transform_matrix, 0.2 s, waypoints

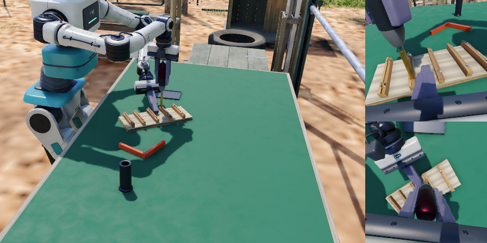R 469 -44 924, 0 1 -100, 99 -11 0, 33. L 449 -72 791, 41 -79 -45, -89 -45 0, 0. Base. Camera 729 -1654 1598, -9 88 -47, 99 13 6
right matrix: 0.110 0.994 0.002 0.469 0.994 -0.110 0.007 -0.044 0.008 0.001 -1.000 0.924; gripper: 0.033
left matrix: 0.202 -0.891 0.407 0.449 -0.403 -0.455 -0.794 -0.072 0.892 -0.003 -0.451 0.791; gripper: 0.000
base: 0.000 0.000 0.000

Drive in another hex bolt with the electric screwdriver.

right matrix: 0.111 0.994 0.002 0.470 0.994 -0.111 0.007 -0.044 0.007 0.001 -1.000 0.920; gripper: 0.000
left matrix: 0.217 -0.890 0.401 0.448 -0.419 -0.456 -0.785 -0.070 0.882 0.002 -0.472 0.781
